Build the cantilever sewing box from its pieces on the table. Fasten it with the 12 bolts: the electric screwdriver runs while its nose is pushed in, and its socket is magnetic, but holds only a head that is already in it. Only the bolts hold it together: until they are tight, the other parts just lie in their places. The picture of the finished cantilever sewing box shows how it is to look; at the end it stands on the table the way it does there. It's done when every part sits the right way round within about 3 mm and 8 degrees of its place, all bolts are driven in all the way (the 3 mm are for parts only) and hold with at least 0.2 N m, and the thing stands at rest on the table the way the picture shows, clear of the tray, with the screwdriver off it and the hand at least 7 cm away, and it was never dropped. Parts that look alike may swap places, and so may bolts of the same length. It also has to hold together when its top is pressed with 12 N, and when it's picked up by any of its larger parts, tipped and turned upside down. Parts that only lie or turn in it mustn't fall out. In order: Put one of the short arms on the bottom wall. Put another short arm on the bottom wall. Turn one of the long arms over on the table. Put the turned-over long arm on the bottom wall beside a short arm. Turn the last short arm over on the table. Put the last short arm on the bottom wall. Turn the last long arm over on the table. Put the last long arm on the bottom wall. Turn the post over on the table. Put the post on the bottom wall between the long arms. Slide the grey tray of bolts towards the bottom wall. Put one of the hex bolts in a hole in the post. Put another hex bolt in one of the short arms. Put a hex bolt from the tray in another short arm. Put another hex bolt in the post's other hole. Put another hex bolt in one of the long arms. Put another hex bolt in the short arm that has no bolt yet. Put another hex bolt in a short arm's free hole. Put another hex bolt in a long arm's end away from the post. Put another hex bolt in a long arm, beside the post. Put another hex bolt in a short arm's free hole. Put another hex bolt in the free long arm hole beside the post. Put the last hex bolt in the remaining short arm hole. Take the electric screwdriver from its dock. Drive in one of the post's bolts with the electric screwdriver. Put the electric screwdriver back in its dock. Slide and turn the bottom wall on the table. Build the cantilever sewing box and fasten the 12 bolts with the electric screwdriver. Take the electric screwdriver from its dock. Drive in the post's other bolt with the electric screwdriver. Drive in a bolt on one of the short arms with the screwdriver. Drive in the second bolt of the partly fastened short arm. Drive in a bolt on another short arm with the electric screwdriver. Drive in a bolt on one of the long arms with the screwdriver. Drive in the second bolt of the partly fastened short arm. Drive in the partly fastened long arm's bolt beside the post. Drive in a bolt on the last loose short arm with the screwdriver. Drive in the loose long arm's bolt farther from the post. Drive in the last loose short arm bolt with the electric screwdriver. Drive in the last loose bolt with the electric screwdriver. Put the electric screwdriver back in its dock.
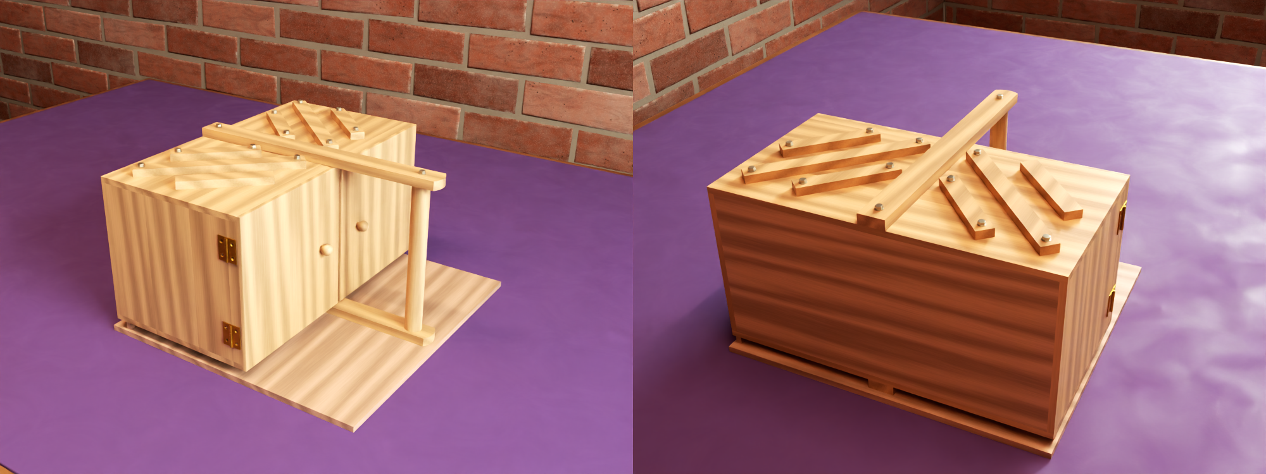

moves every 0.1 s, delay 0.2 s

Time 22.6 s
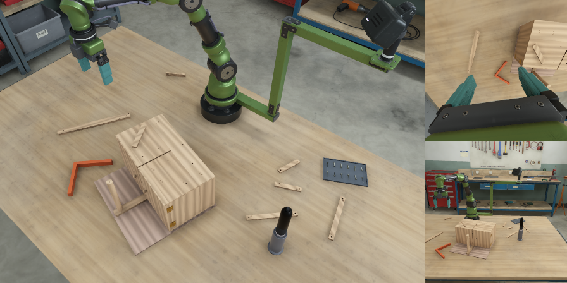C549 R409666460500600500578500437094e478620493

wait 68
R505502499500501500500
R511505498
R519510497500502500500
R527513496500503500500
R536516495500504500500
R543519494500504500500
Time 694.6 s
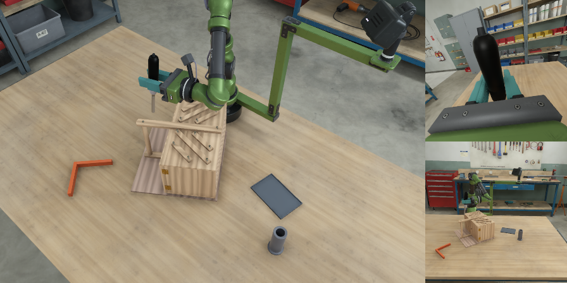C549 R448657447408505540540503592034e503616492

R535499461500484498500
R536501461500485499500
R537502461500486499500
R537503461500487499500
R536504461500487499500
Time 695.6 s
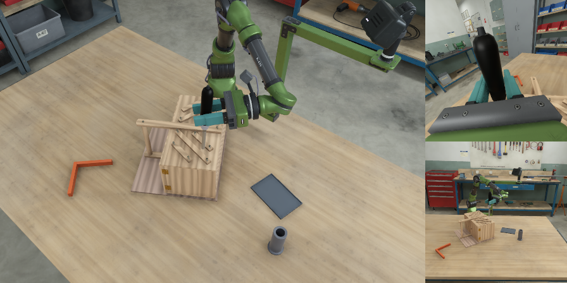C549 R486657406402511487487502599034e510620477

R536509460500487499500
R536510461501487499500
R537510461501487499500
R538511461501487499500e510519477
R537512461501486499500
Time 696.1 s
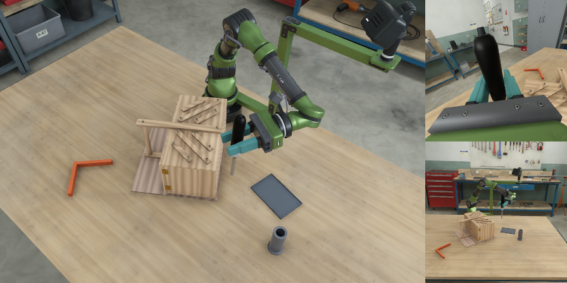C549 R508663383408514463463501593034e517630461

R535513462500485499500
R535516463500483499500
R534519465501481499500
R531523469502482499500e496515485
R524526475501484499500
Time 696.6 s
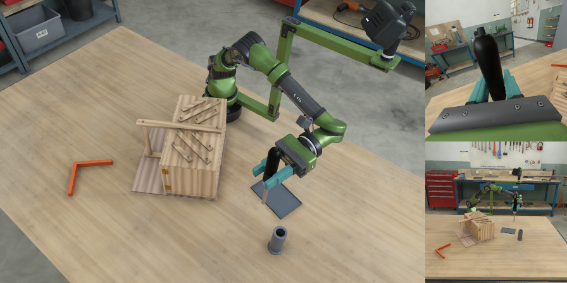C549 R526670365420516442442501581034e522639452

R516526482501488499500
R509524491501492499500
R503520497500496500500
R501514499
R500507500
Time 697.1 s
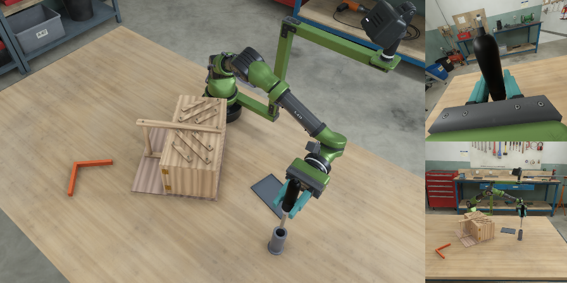C549 R538683353437519425423500564034e521646446

hold
R500500500
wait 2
R500500500
R500504501
R499509501
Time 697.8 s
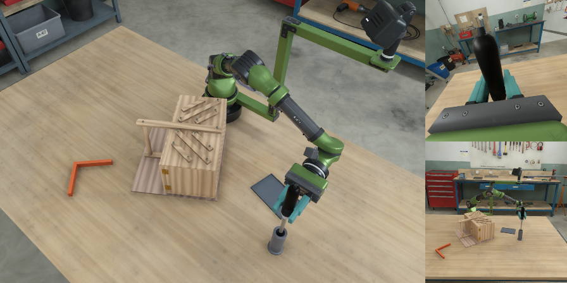C549 R539687353438518424422500563034e521647445

R500516500
R500521500
R500524500
R500524500
R500524500
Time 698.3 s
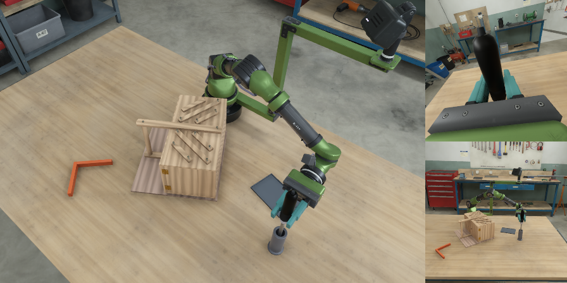C549 R538696353438518424422500563034e522651443

R500522500
R500518500
R500514500
R500510500
R500508500
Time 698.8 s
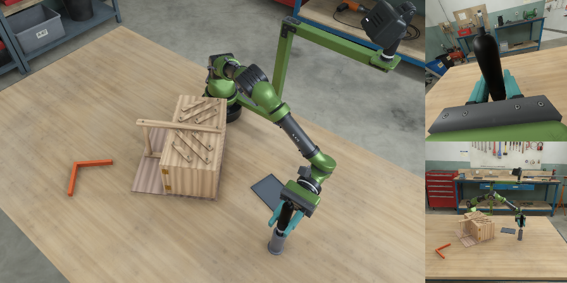C549 R538707353438518424422500563034e524656440

R500507500
R500507500
R500506500
R500505500
R500504500
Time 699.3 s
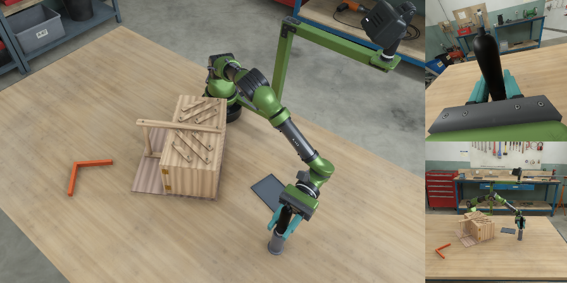C549 R538711353438518424422500563034e525658439

R500503500
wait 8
R500502500500500500520
hold
hold
hold
hold
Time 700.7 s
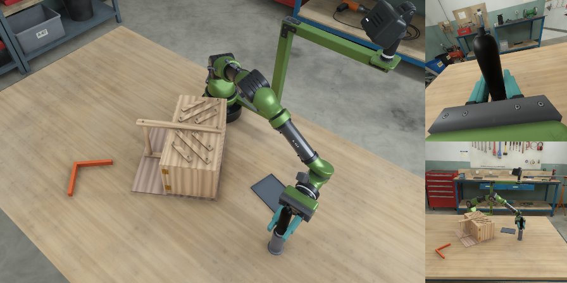C549 R539712353438518424422500563035e525659439

hold
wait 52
R501500502
R504499505
R508498511
R513498517
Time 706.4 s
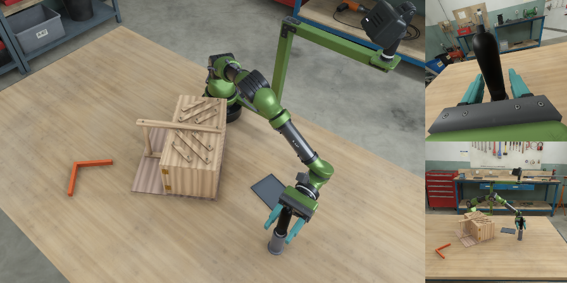C549 R539713354438518424422500563054e526659439

R516496521
R518492523
R518487522
R516481519e504486510
R513474515
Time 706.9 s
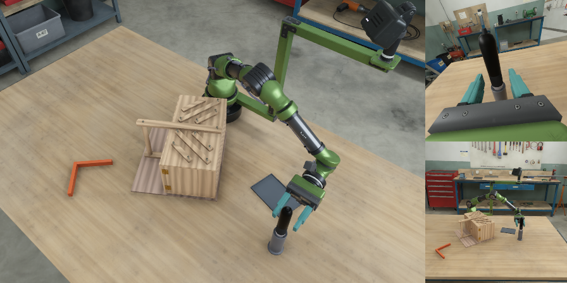C549 R547710364438518423422500563054e531653444

R511470513
R511467512e496485510
R510467512
R503469510500502499500
R495472509501504498500
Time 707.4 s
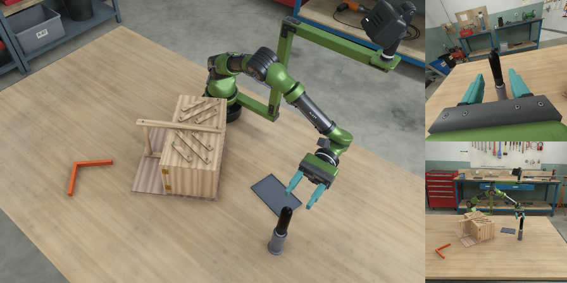C549 R553697371438519424422500563054e531647449

R482476506501508497500
R470481503501511495500e486490504
R459488503501515494500
R451493504501518493500
R447497506501519493500
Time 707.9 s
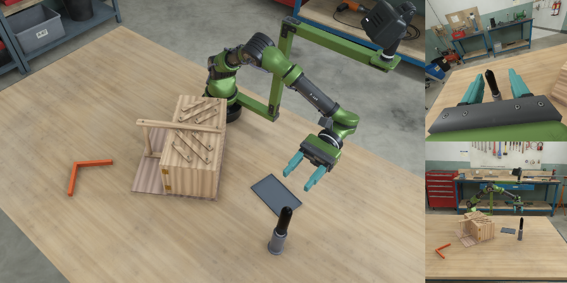C549 R547682375431523431430503571054e527639454

R447499509500520493500
R448501512500521493500
R448501515499521492500
R450502518499522492500
R452502522498523493500e480496502
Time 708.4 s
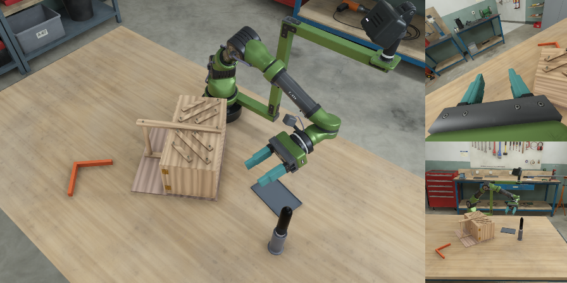C549 R519681379415534459460510591054e517635455

R454503524498524493500
R454503526498525493500
R457503527497525494500
R460503530497526494500
R464504532497526494500e480497505
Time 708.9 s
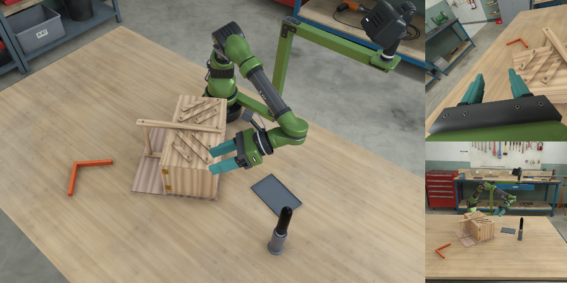C549 R493682391411546496504516599054e506632457

R466504533496526495500
R471505533496526496500
R475504532496526496500
R478503532496526496500
R479503533496527496500
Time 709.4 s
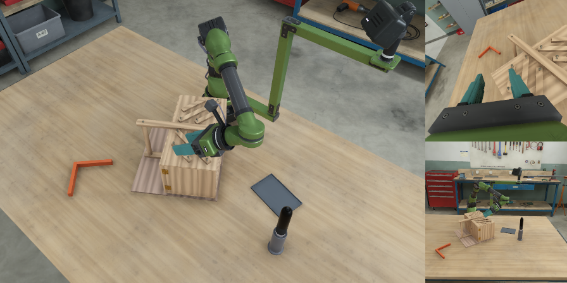C549 R474684408424556534552520583054e497630460

R483503533496527497500
R486503532496527497496e483497510
R488503530497526497500
R490502528497526498500
R493502526497527498500
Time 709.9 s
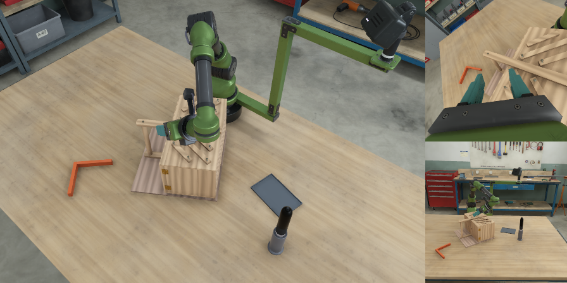C549 R463686428456565563589520542053e487628467

R494502524497527498500
R496502523497527498500
R497502521497527499500e486498514
R498502519497527499500
R499502517497528499500
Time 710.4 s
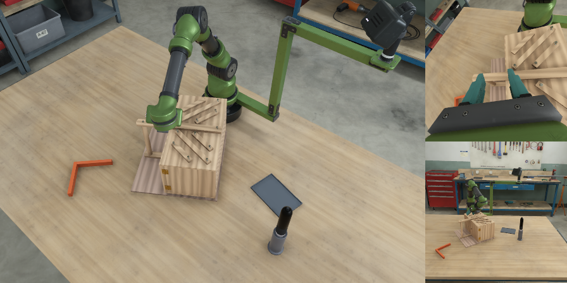C549 R459687441494570572598517492050e480626473

R499501514497528498500
R499501512498527498500
R499501511498527498500
R499500509498528498500
R498499507498528498500
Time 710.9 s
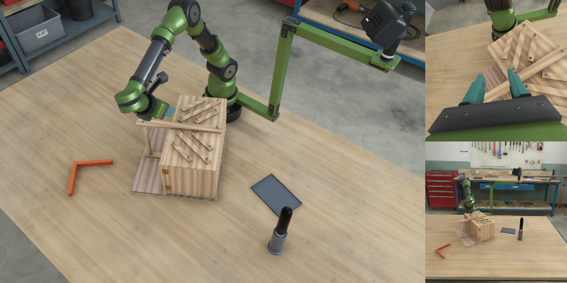C549 R459688449531572562581513443050e475625481

R497499505498527498500
R496499504498528498500
R495499503498528498500
R493498502498528497500
R491498501498527497500
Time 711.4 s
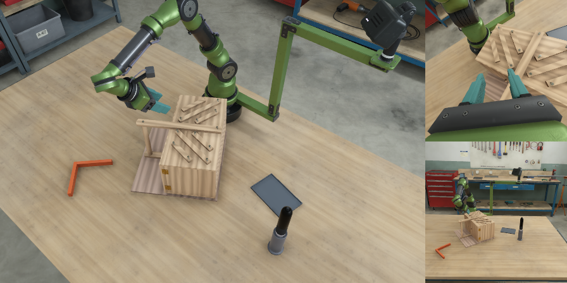C549 R457688452560573534541508409050e474623487

R489498501498527497500
R488497500498528496500
R485497500498528496500
R483498501497527496500
R481498502496527496500
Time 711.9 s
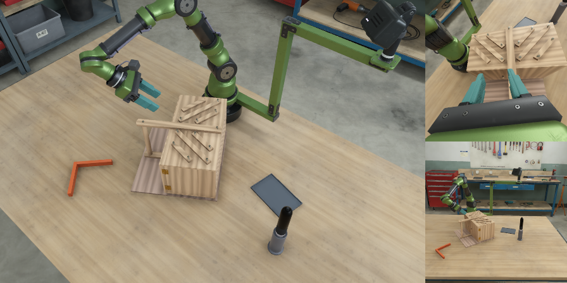C549 R452686452572569499496504400050e473622492

R479498503496527495500
R477500505496527495500
R476502507496527495500
R477507508496525495500
R479514508496522496500
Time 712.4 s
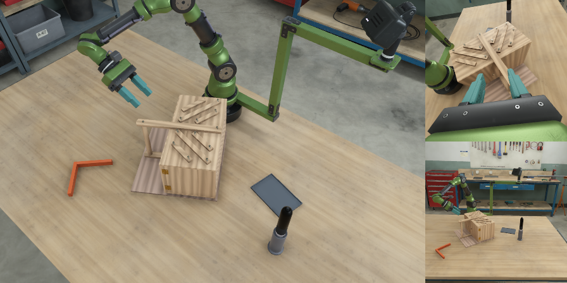C549 R440686454565560454443500418050e472622497

R483522506496517497500
R487528504497511498500
R493533503499506500500
R498536502500502500500
R501536500
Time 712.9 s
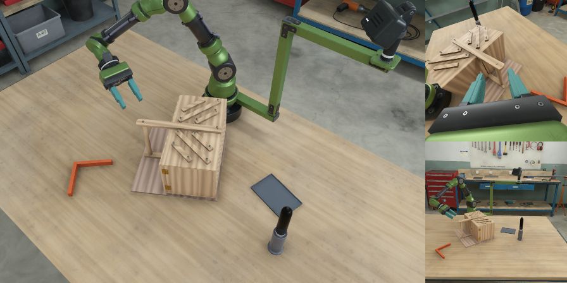C549 R430696457551553432420500440050e466625498

R502535498
R503532496
R504530494
R506525492
R507520491
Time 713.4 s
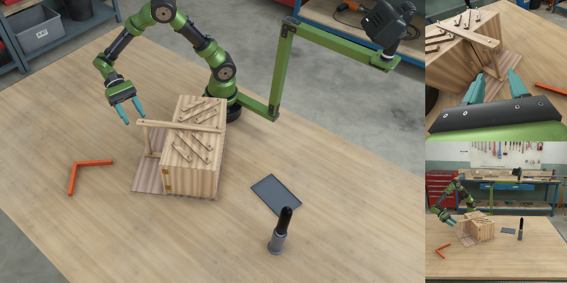C549 R431715457550553431419500441050e457631495

R506514492
R505509494
R503504497
R501501499
hold
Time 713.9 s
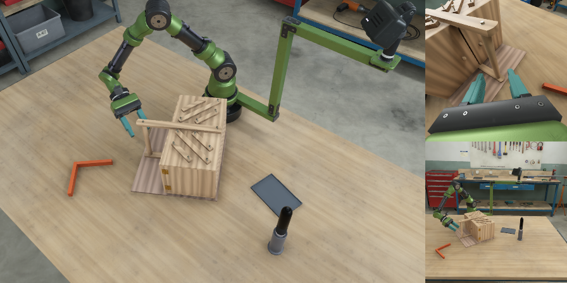C549 R434724453550553431419500441050e455634492

hold
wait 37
R501500499
R503501496
R506502492
R508502489
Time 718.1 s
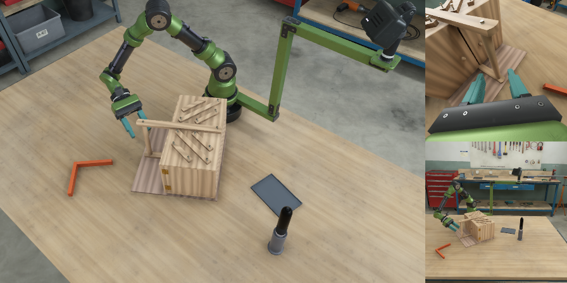C549 R435724452550553431419500441050e455633492

R509502487
R509502486
R510503487
R510503487
R509502488
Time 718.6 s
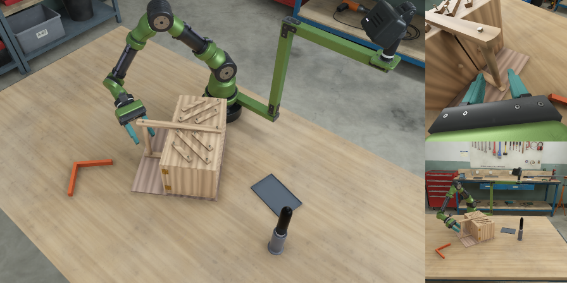C549 R440725445550553431419500441050e458633488

R506501491
R504501494
hold
hold
R500500500500500500494
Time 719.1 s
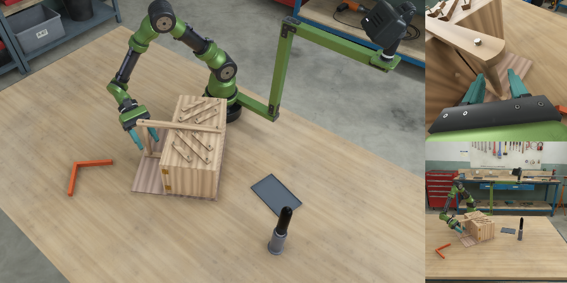C549 R443726441550553431419500441050e459632486

hold
R500500500500500500494
hold
hold
R500500500500500500494
hold
R500500500500500500494
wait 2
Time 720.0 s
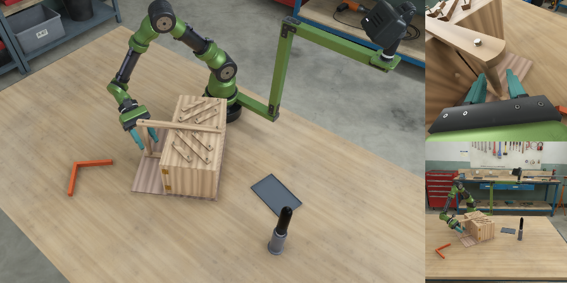C549 R443726441550553431419500441044e459632486

R500500500500500500494
hold
R500500500500500500494
hold
hold
R500500500500500500494
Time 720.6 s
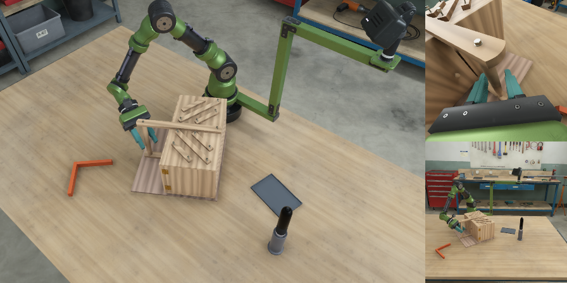C549 R443726441550553431419500441032e459632486

hold
R500500500500500500494
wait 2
R500500500500500500494
hold
R500500500500500500494
hold
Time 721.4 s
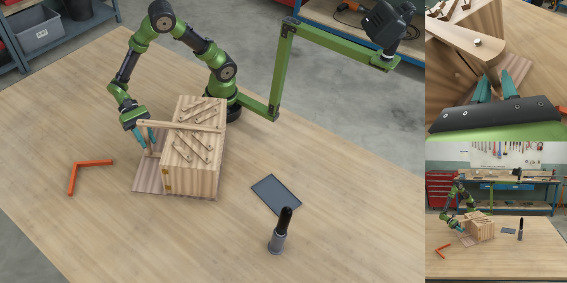C549 R443726441550553431419500441026e459632486

R499500500500500500494
hold
hold
hold
hold
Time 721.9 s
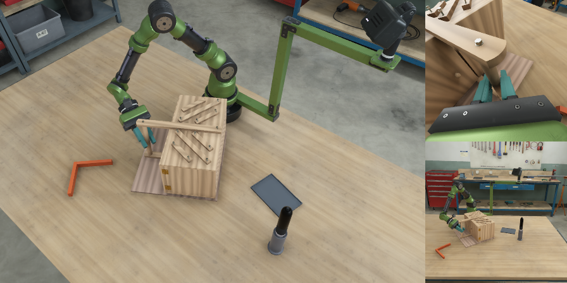C549 R443726441550553432419500441022e459632486

hold
hold
hold
hold
hold
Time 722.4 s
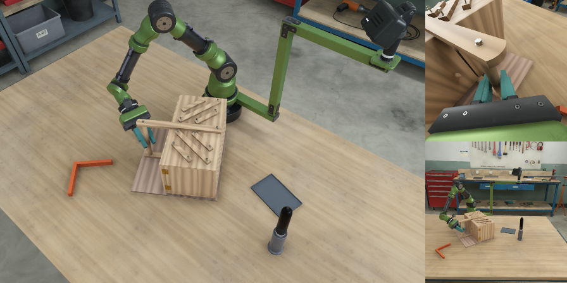C549 R443726441550553432419500441022e459632486

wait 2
R499500499
R499500498
R499500496
R499500494
R499501491500499500500
R498501488
R499500486500498500500
R499499484
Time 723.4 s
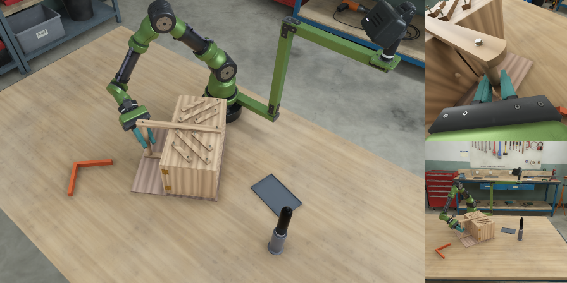C549 R443726440551553432420500440021e459633486

R500499482500499500500
R501499481500498500500
R502499481500497500500
R502499482500498500500
R501499482500498500500
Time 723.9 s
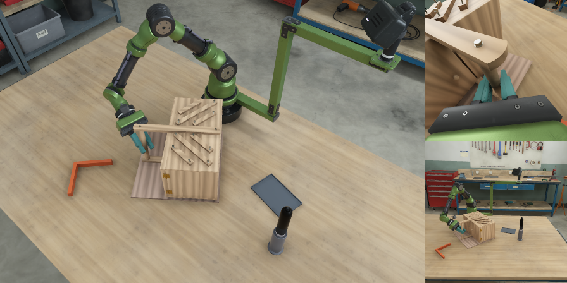C549 R442726433553553434422500437021e458635482

R501500482500498500500
R501499482500498500500
R501499482500498500500
R501499482499498500500
R501499483499498500500
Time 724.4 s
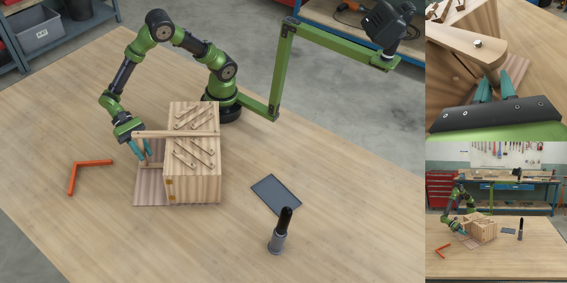C549 R442726426556553436424500434022e457637479

R501499482500498500500
R501498480500498500500
R501498481
R501498482500498500500
R501497483500498500500
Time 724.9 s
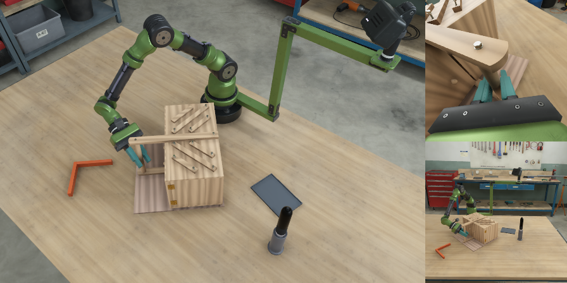C549 R441726419558553438427500432021e457639475

R501497481499498500500
R502497481499497500500
R501498484
R501498482500498499500
R500498482
